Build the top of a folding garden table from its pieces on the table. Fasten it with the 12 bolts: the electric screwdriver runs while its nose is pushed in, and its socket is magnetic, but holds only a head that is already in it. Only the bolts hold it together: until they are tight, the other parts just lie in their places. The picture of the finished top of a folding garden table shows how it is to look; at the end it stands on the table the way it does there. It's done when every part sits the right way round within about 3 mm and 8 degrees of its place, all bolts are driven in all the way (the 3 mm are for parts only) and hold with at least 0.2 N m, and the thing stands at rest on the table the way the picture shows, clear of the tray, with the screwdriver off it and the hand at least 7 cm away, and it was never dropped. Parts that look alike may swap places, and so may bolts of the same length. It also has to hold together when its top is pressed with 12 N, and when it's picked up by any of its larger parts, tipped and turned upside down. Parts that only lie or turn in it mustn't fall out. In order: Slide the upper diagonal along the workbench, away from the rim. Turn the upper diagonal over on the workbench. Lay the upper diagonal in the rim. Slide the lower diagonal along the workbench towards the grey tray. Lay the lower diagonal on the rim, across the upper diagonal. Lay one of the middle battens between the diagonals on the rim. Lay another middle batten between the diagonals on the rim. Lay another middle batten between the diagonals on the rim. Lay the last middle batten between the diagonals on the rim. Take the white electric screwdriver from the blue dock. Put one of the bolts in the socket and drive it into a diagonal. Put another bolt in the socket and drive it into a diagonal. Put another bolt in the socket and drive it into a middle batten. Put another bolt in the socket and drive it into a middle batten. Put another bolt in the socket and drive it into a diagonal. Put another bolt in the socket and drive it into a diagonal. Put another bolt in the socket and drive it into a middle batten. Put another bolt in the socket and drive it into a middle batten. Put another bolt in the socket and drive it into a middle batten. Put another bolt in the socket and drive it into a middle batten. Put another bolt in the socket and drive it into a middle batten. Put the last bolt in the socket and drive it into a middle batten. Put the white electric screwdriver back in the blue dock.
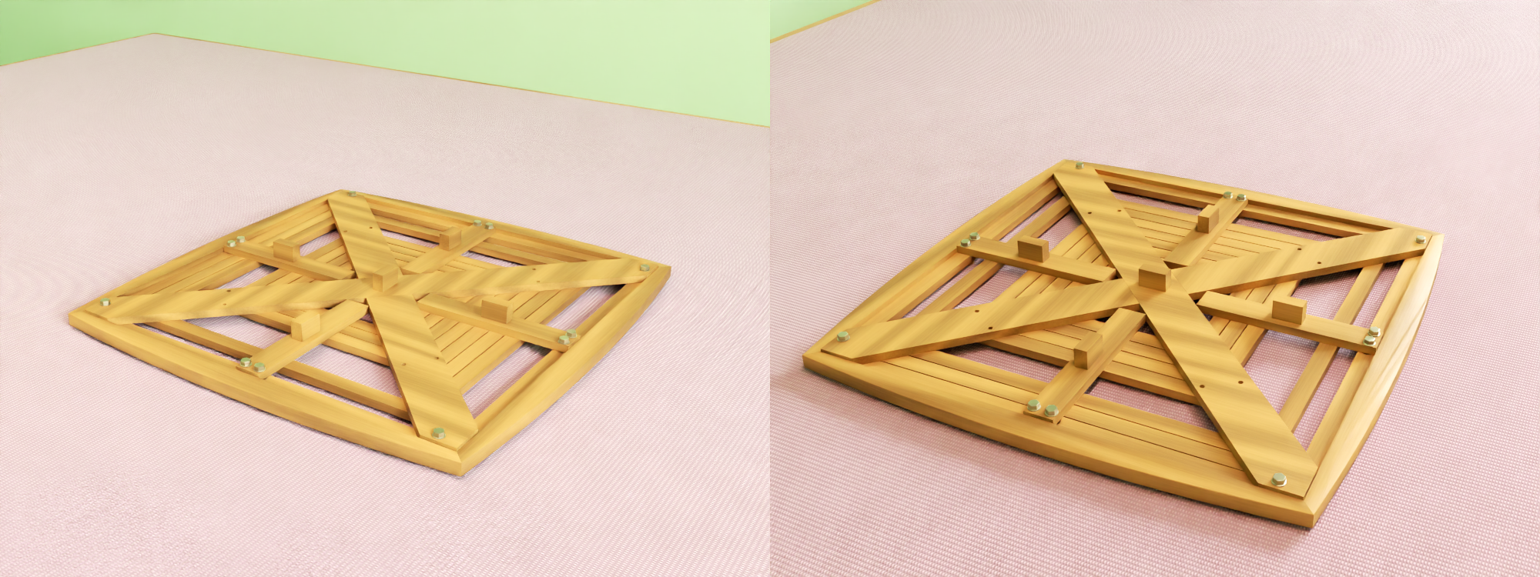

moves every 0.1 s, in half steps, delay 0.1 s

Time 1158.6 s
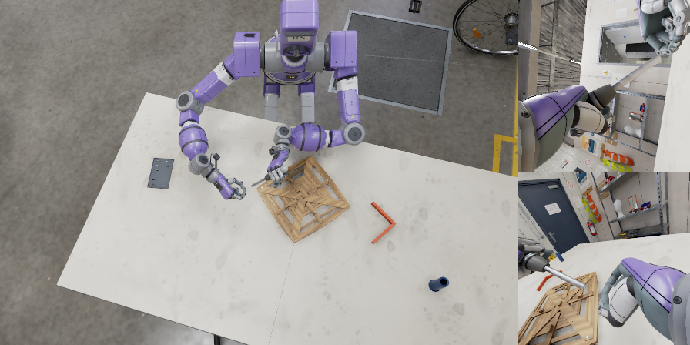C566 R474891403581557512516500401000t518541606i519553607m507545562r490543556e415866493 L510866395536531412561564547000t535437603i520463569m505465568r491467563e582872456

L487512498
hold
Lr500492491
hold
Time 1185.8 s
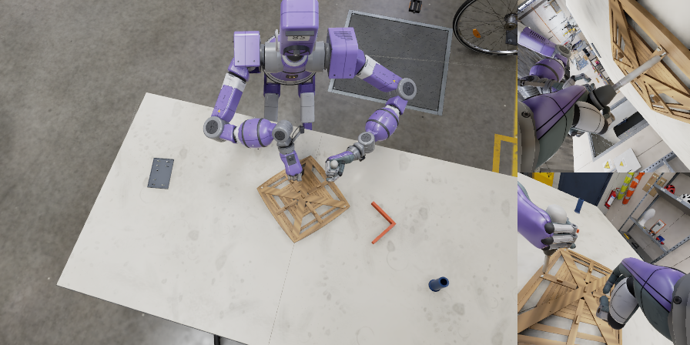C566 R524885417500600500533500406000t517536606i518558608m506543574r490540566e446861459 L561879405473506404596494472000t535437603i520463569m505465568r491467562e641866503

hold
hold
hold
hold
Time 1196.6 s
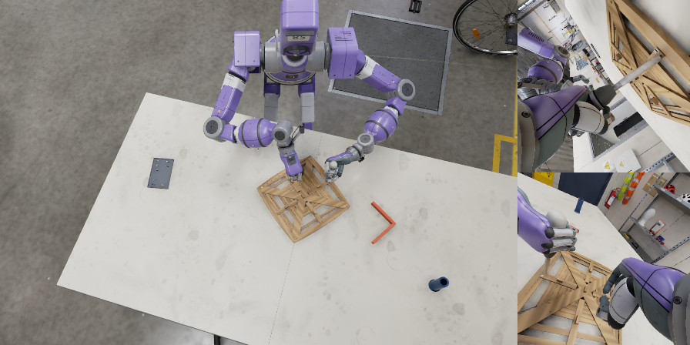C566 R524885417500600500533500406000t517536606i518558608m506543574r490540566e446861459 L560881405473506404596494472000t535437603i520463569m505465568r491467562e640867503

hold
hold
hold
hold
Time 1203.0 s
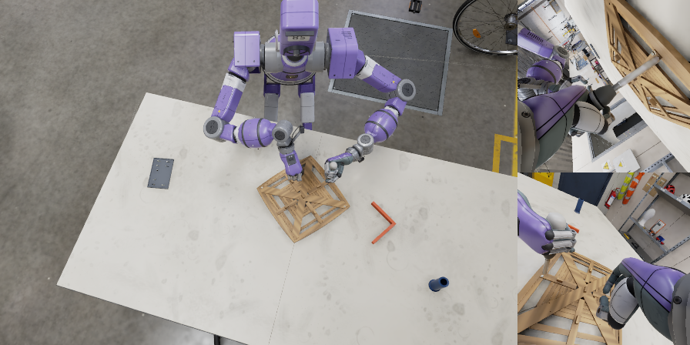C566 R524885417500600500533500406000t517536606i518558608m506543574r490540566e446861458 L560882405473506404596494472000t535437603i520463569m505464568r491467562e640867503

hold
L499506502
hold
hold
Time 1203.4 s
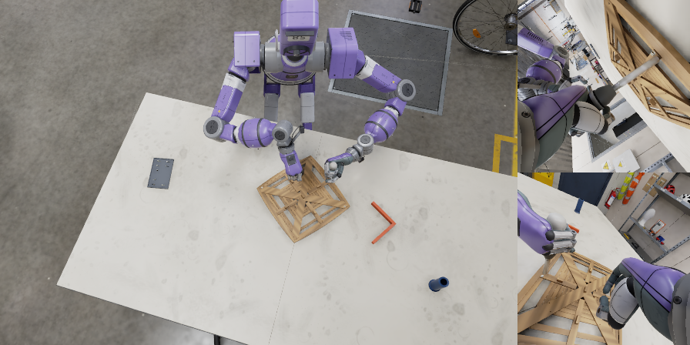C566 R524885417500600500533500406000t517536606i518558608m506543574r490540566e446861458 L560883405473506404596494472000t535437603i520463569m505464568r491467562e640867503

hold
hold
L498506499
hold
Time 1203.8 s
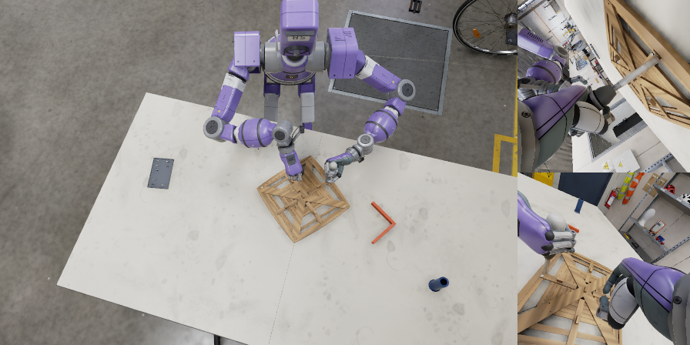C566 R524885417500600500533500406000t517536606i518558608m506543574r490540566e446861458 L560883405473506404596494472000t535437603i520463569m505464568r491467562e640867503

hold
hold
L499506502
hold
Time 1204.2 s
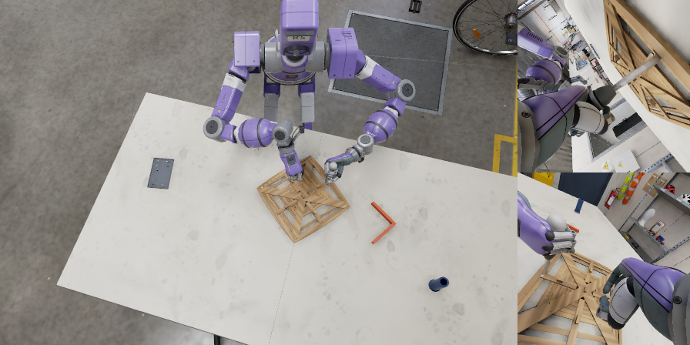C566 R524885417500600500533500406000t517536606i518558608m506543574r490540566e446861458 L560883405473506404596494472000t535437603i520463569m505464568r491467562e640867503

hold
hold
L498506499
hold
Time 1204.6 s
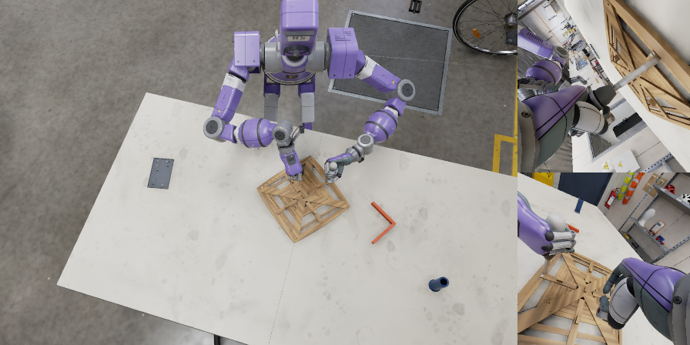C566 R524885417500600500533500406000t517536606i518558608m506543574r490540566e446861458 L560883405473506404596494472000t535437603i520463569m505464568r491467562e640868503

hold
L497506501
hold
hold
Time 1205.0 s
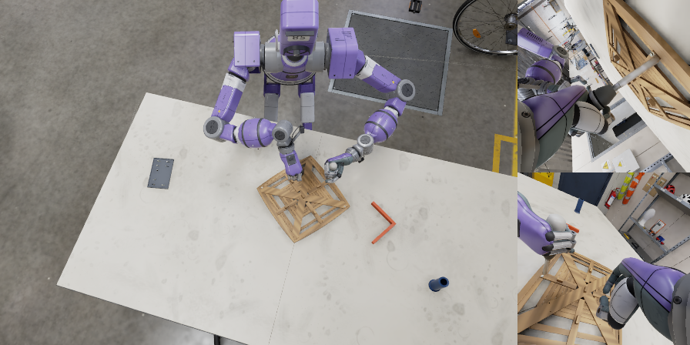C566 R524885417500600500533500406000t517536606i518558608m506543574r490540566e446861458 L560883405473506404596494473000t535437603i520463569m505465568r491467562e640867503

hold
hold
hold
hold
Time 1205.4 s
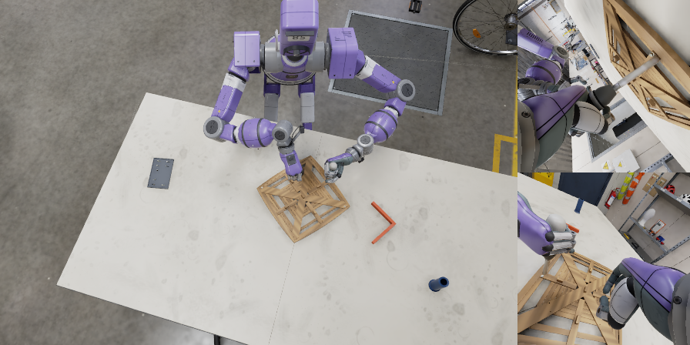C566 R524885417500600500533500406000t517536606i518558608m506543574r490540566e446861458 L560883405473506404596494472000t535437603i520463569m505465568r491467562e640867503

hold
hold
hold
hold
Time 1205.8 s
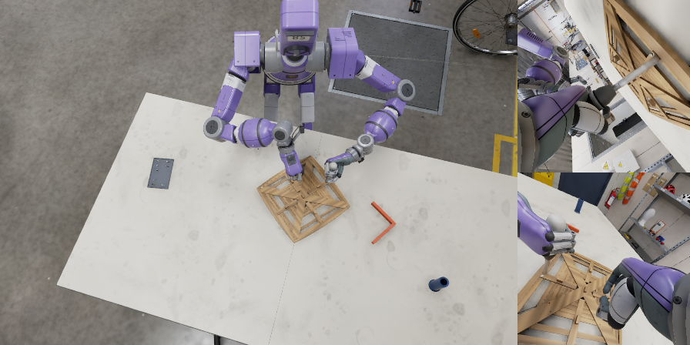C566 R524885417500600500533500406000t517536606i518558608m506543574r490540566e446861458 L560883405473506404596494472000t535437603i520463569m505465568r491467562e640867503

hold
Le497502501
hold
L500506500
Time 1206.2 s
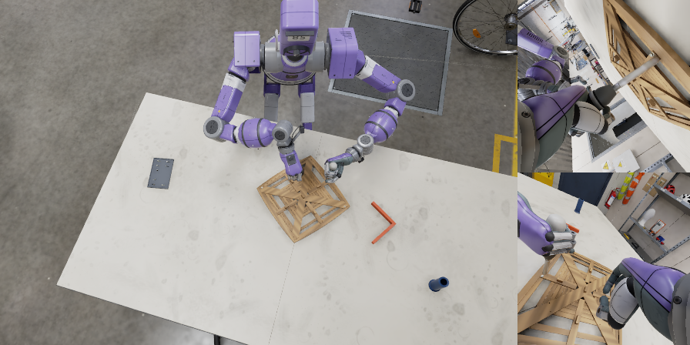C566 R524885417500600500533499406000t517536606i518558608m506543574r490540566e446861459 L560883405473506404596494472000t535437603i520463569m505465568r491467562e641866502

hold
hold
hold
hold
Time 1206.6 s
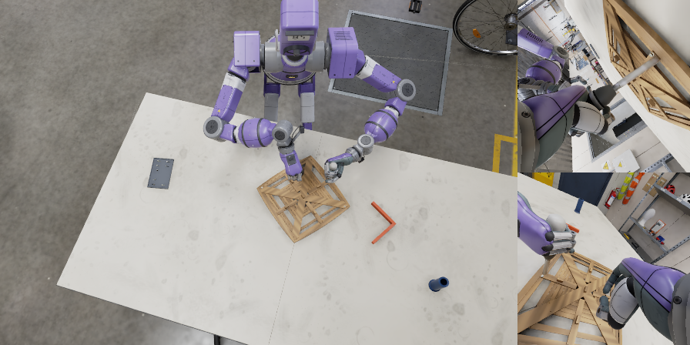C566 R524885417500600500533500406000t517536606i518558608m506543574r490540566e446861459 L560883405473506404596494472000t535437603i520463569m505465568r491467562e640867502

Lr500491492
Li502491488
Lm501491492
hold
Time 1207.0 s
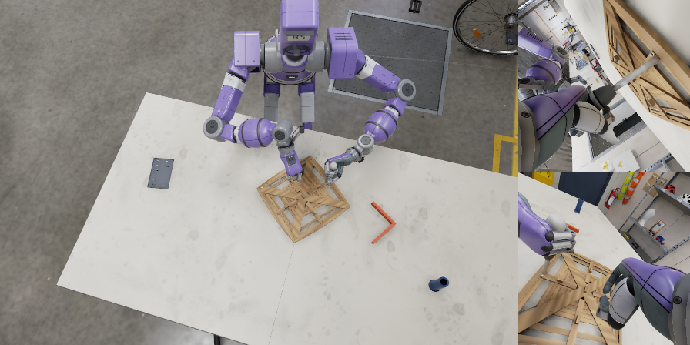C566 R524885417500600500533500406000t517536606i518558608m506543574r490540566e446861459 L560883405473506404596494472000t535437603i520463569m505465568r491467562e640867502

hold
R496500500 Lm500491492
R482498500500502500500 L499500502
R463498502501506498500 L499496497502500501500
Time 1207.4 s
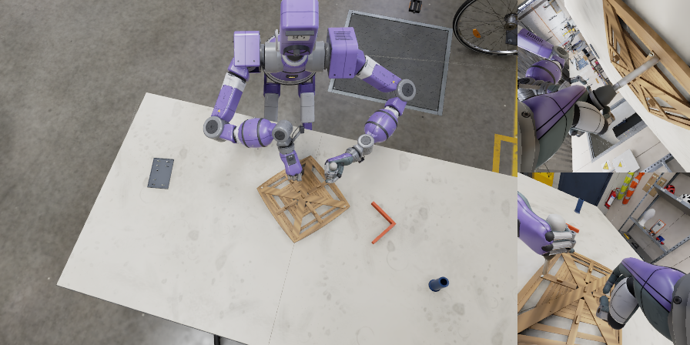C566 R523885418500600500533499405000t517536606i518558608m506543574r490540566e445861459 L560883405473506404596494472000t536437603i520463569m506465568r491467562e641866502

R435504507502510496500 L498502481516500503500i501491488
R408510507500514496500 L498512466530500503500
R392516508500516496500 L502518459539500503500r499491493
R389514509500516496500 L505522458540498504500
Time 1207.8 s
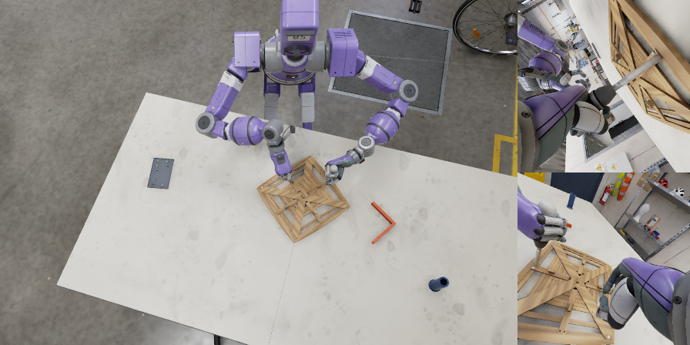C566 R509886419503600499525499403000t517536606i518558608m506543574r490540566e431862469 L560885400472519406596499471000t536437603i520463569m506465568r491467562e641858494

R391514510502516496500e416480573 L506524461539498506500m499491492
R394514509502516496500 L504522464536498504500
R387516508501516498500 L503514475525500503500r499492492
R386518508499516497500 L501502489513500502500
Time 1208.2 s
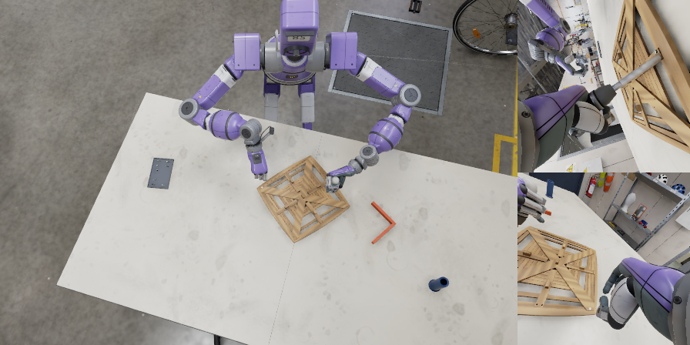C566 R486889421506600500514499401000t517536606i518558608m506543574r490540566e414857485 L561891393472542414596508473000t536437603i520463569m505464568r491467563e639853484

R387518510500516496500 L501492498
R388516513500516496500 L500482500
R388516511500516496500 L500472500
R387516510500518496500 L498466499m500491492
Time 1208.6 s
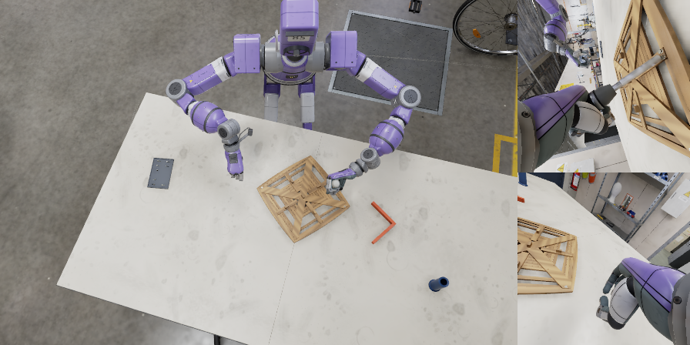C566 R463892423508600499502498400000t517536606i518558608m506543574r490540566e404847504 L561889392472545415596510473000t536437603i520463569m505464568r491467562e639851484

R385516509500518496500 L501472498i501490488
R386518508500516496500 L501480498
R389518505500516496500 L500490500
R394518505499516497500
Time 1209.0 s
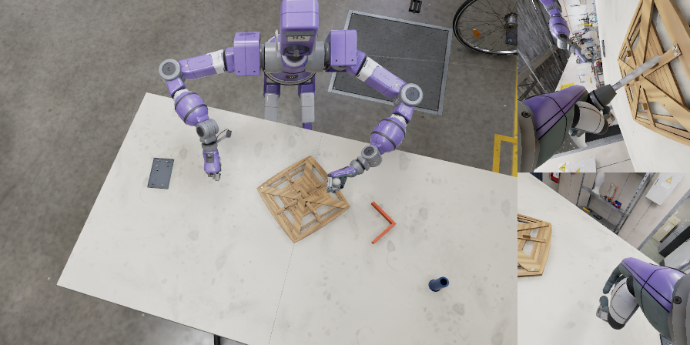C566 R442896424511599497492498400000t517536606i518558608m506543574r490540566e400837514 L561884392472544415596509473000t535437603i520463569m505464568r491467562e640849483

R392518508499516497500 L500498500
R390518512500516496500
R390516512500518496500
R393514511499516497500
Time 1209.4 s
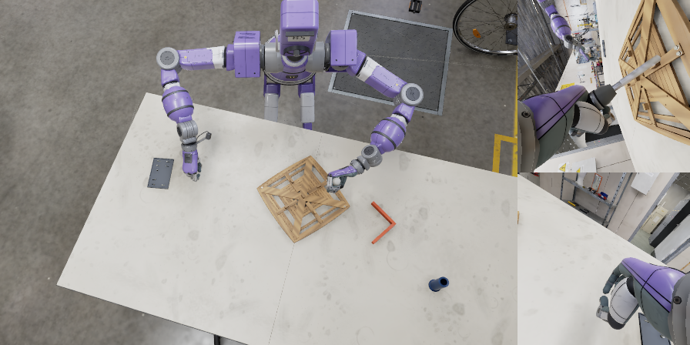C566 R420899426514599496480499402000t517536606i518558608m506543574r490540566e399827521 L561883392472544415596510473000t535437603i520463569m505464568r491467562e640849483

R391514510499516497500
R389514509499516497500
R391514510499518497500 Lr499492491
R391514510499518497500
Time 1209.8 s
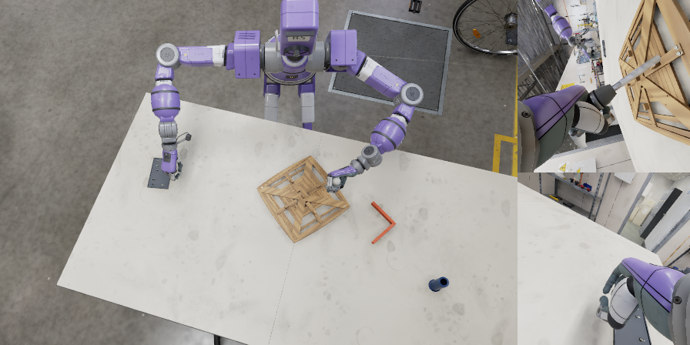C566 R395902428516598493468499405000t517536606i518558608m506543574r490540566e400825522 L561883392472544415596510473000t535437603i520463569m505464568r491467562e640849483

R389518509500516496500
R390522507500516496500
R397526506499514497500
R414532508498512499500
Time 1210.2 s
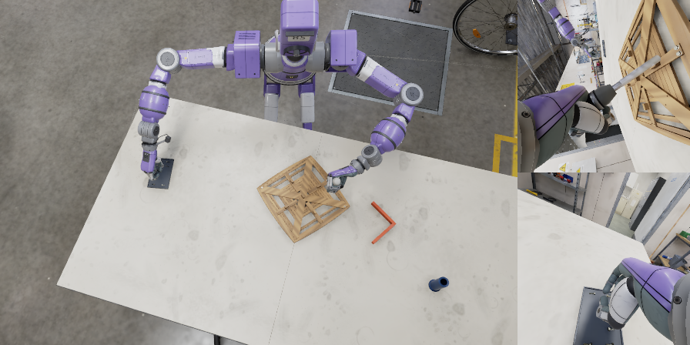C566 R372906430519598491456500410000t517536606i518558608m506543574r490540566e399832519 L561883392472544415596509473000t535437603i520463569m505464568r491467562e640849483

R448540506
R479544503500504500500
R497530501 Lm501491491
hold
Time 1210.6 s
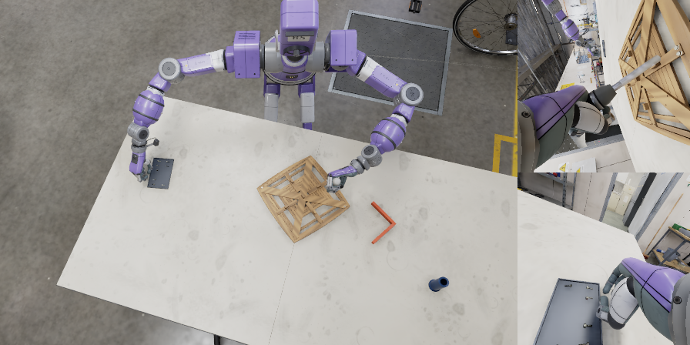C566 R362914431519598490453500412000t517536606i518558608m506543574r490540566e400839515 L561883392472544415596509473000t535437603i520463569m505464568r491467562e640849483

hold
hold
Lm500491492r500491492
hold
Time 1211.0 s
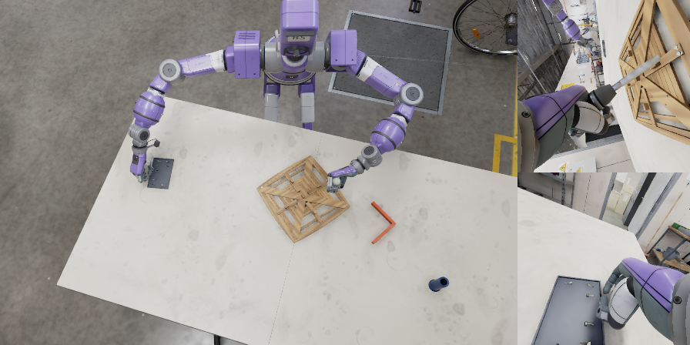C566 R363915431519598490452500412000t517536606i518558608m506543574r490540566e400839515 L561883392472544415596509473000t535437603i520463569m505465568r491467562e640849483

hold
Lm499491492
Li501491487
hold
hold
Lr499492492
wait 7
Lr499491493
Li501490488m500491492
hold
hold
hold
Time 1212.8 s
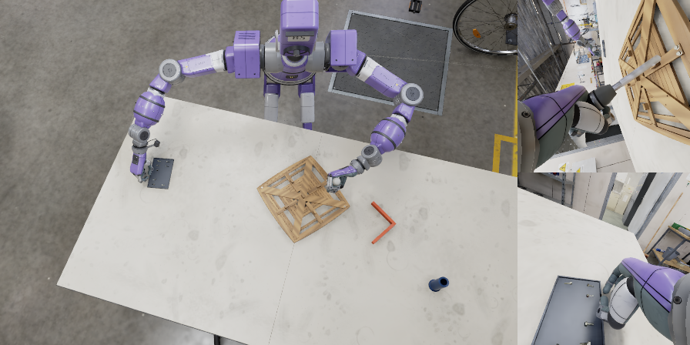C566 R363915431519598490452500412000t517536606i518558608m506543574r490540566e400839515 L561883392472544415596509473000t535437603i520463569m505464568r490467562e640849483

hold
Lr499492492
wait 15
Lm501492491
Lr500492491
hold
hold
Lm500491492
hold
hold
Lm499491492
Lr499491492
hold
hold
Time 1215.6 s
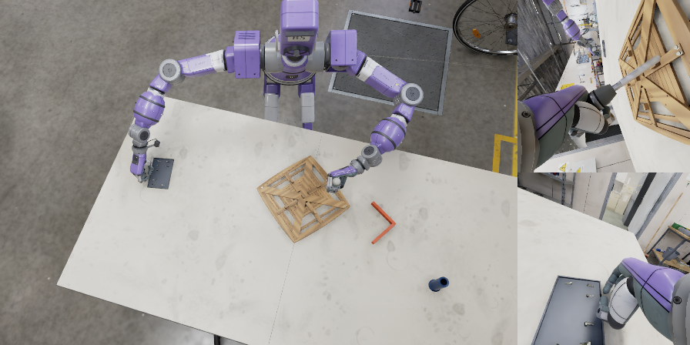C566 R363915431519598490452500412000t517536606i518558608m506543574r490540566e400839515 L561883392472544415596509473000t535437603i520463569m505465568r491467562e640849483

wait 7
Lm500491492r499491493
hold
hold
hold
Lr499492492
hold
hold
Li502491488
hold
hold
hold
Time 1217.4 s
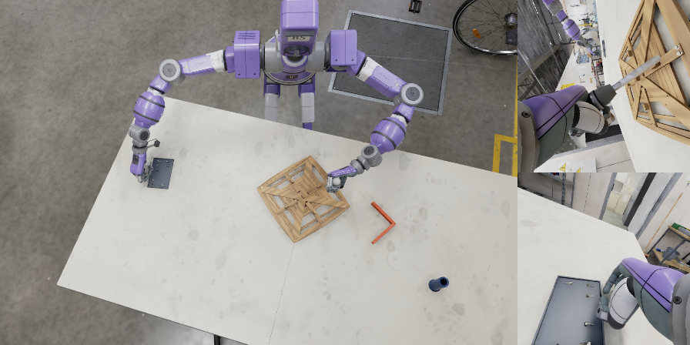C566 R363915431519598490452500412000t517536606i518558608m506543574r490540566e400839515 L561883392472544415596509473000t535437603i520463569m505464568r491467562e640849483

hold
hold
hold
hold
hold
hold
Li501491488
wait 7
Lr500492492
hold
hold
hold
hold
hold
Li501491487
R505502498499502502500t500499500
R519508493499508502500
R527512491500512500500
R524518491500510500500
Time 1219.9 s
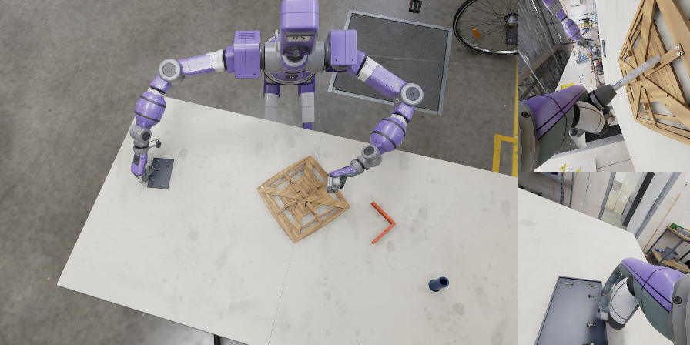C566 R365916430517598489449499414000t517536606i518558608m506543574r490540566e400838516 L561883392472544415596509473000t535437603i520463569m505464568r491467562e640849483

R514520493500506500500
R508520497 Lr499492492
R503512499
hold
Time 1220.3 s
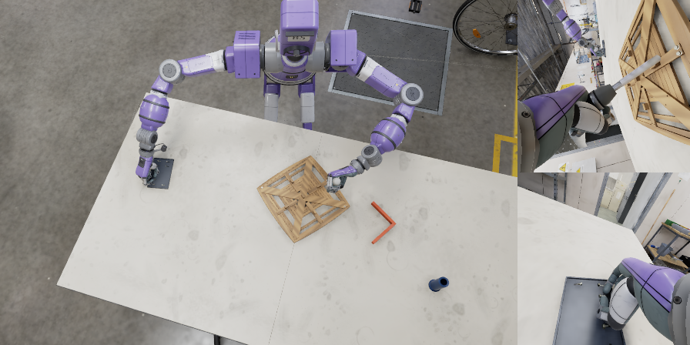C566 R368920429517598488446499416000t517536606i518558608m506543574r490540566e400840515 L561883392472544415596509473000t535437603i520463569m505464568r491467562e640849483

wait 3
Li500490488m500492491
hold
R500502500
hold
hold
Rt500501500i500499500 Li501490488
R500502500
Rt501503498i501496498m500500498r500501498
Rt501504498i501496498m500500497r500500497
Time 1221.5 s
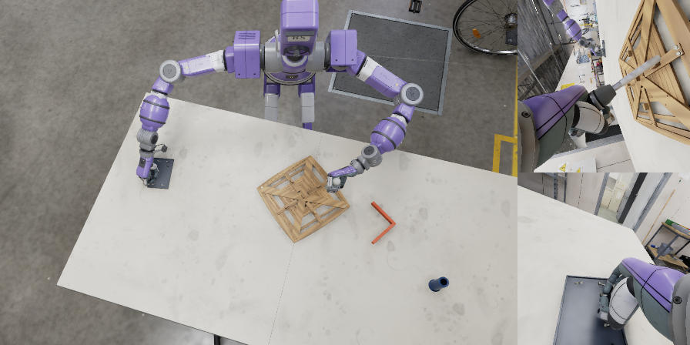C566 R368920429517598488446499416000t518536606i518558608m506543574r490540566e400840515 L561883392472544415596509473000t535437603i519463569m505465568r491467562e640849483

R500502500m500500497 Li502490488
Rm500500497r500500497 Lm500491492
Ri500499500m500500497r500500497
Rt500501500i500498500m500500497
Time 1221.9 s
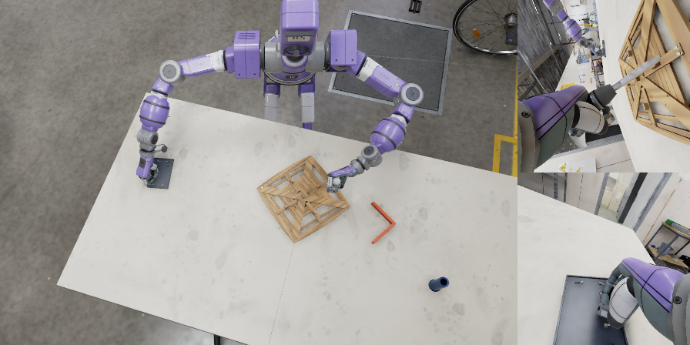C566 R368920429517598488446499416000t518540604i519554606m506543571r490540563e400840515 L561883392472544415596509473000t535437603i520463569m506465568r491467562e640849483

R500502500t500502500m500500497r500500497
Rm500500497
Ri500498499m500500497r500501497
Rt500503499m500500497
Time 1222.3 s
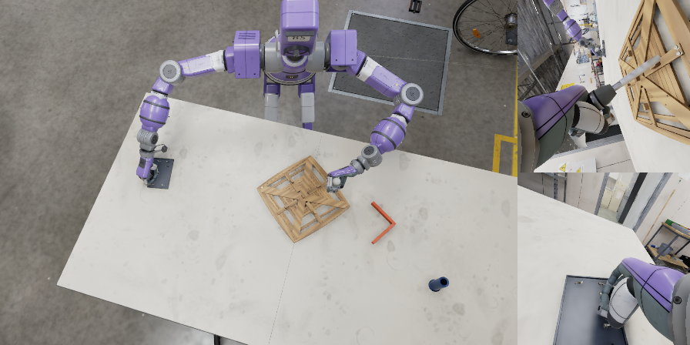C566 R368920429517598488446499416000t518540605i519554606m507543566r490540559e400840515 L561883392472544415596509473000t535437603i520463569m506465568r491467562e640849483

R500504500m500501498r500501498
Rm500501498r500501498
Rm500501499
Rm500501499r500501499
hold
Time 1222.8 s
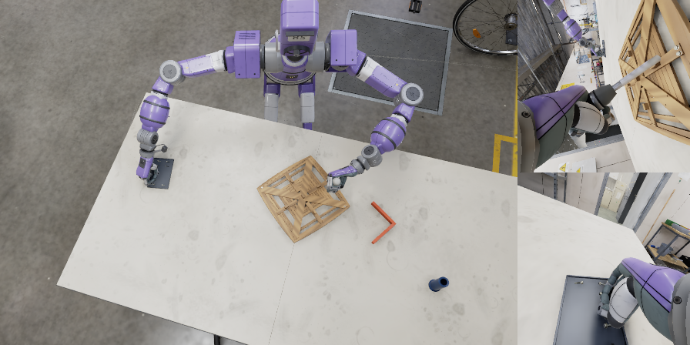C566 R368920429517598488446499416000t518540605i519554606m507545563r490543556e400840515 L561883392472544415596510473000t535437603i520463569m506465568r491467562e640849483

Rr500501500
hold
Re501514507
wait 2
R499502502
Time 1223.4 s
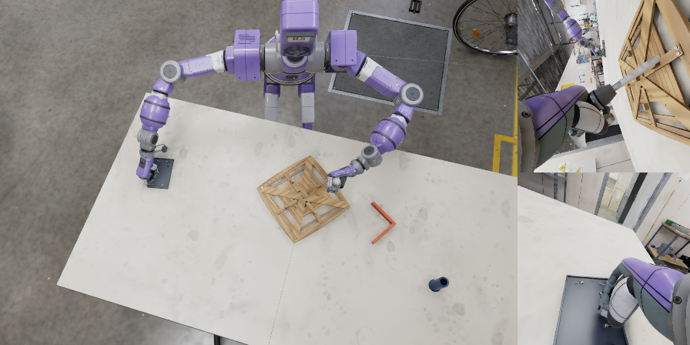C566 R368920429517598488446499416000t518541605i519554606m507545563r490543556e400842516 L561883392472544415596510473000t535437603i520463569m506465568r491467562e640849483

hold
hold
Re502512505
Ri501497499
Re503522508
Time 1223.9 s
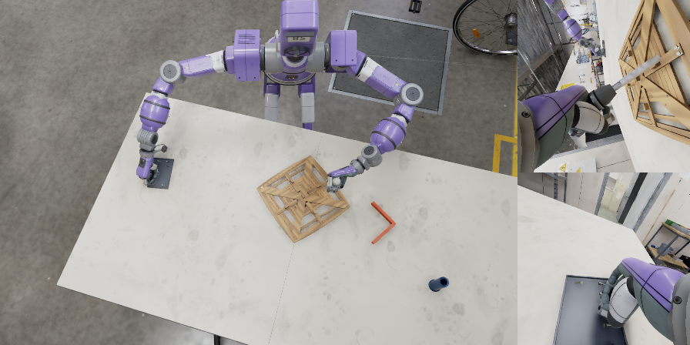C566 R368920429517598488446499416000t518541605i519554606m507545563r490543556e400842516 L561883392472544415596509473000t535437603i520463569m506465568r491467562e640849483

Re505526509
R500504500i500497499e506530512
Re506532510 Li501490488
Re508536511
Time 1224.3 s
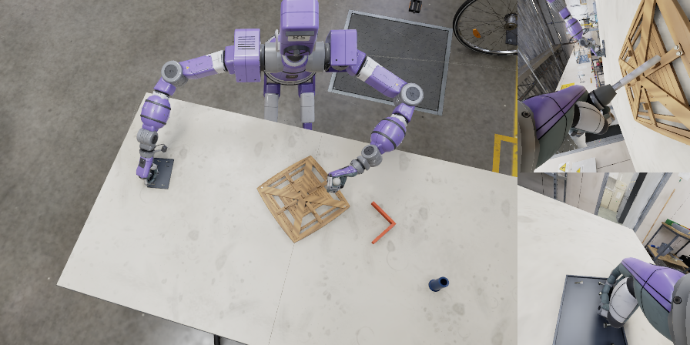C566 R368920429517598488446499416000t518540605i520554607m507545563r490543556e401847518 L561883392472544415596510473000t535437603i520463569m506465568r491467562e640849483

Re511540510
hold
hold
Re502506501
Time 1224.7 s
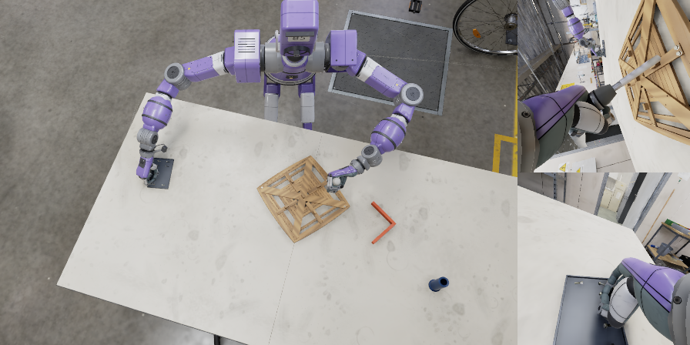C566 R368920429517598488446499416000t518540605i519553607m507545563r490543556e403853520 L561883392472544415596510473000t535437603i520463569m506465568r491467562e640849483

hold
hold
hold
hold
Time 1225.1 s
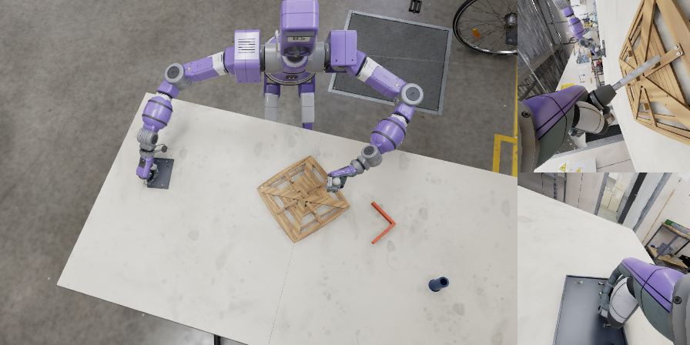C566 R368920429517598488446499416000t518540605i519553607m507545563r490543556e403854520 L561883392472544415596510473000t535437603i520463569m506465568r491467562e640849483

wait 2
R503498499 L500496500
R508484497 L497488501502498501500
R523472493497496496500 L490480502501494503500m500491493
R548470487492488494500t500503499 L481478502501488507500
R570478483487484490500 L474480503502484510500
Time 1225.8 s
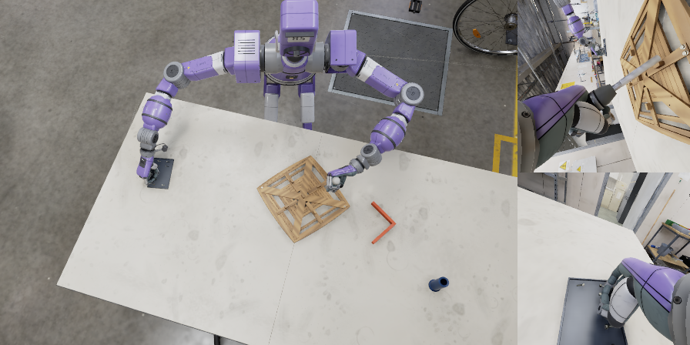C566 R371917428519597487448499415000t518540605i519553607m507545563r490543556e402850522 L559881392474544414596511476000t535437603i520463569m506464569r491467562e640846483

R581480479486482487500i501497498 L469478505500482513500m500491492
R585480479487482485500 L464474505501480516500
R585480479490482484500 L467474504501478516500
R585478479491482482500 L468474502499478515500
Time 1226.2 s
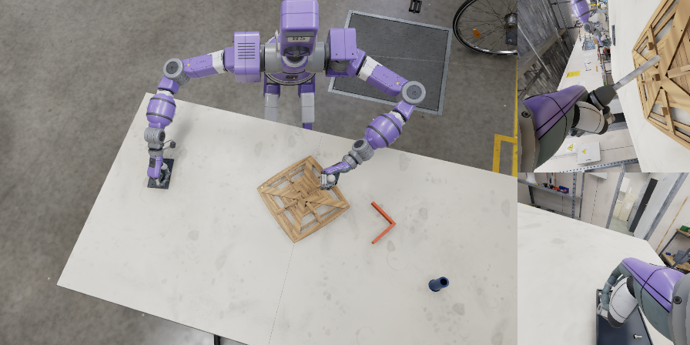C566 R388912423529594482458495409000t518541605i519553607m507545563r490543556e402852525 L553876393481542411597521489000t535437603i520463569m506464569r491467562e638835477

R583478480493482483500 L470480503498478513500
R586478481493482483500 L467480504498478513500
R587478480493482483500 L466476506498478514500
R585480479493482481500 L464476505498478514500
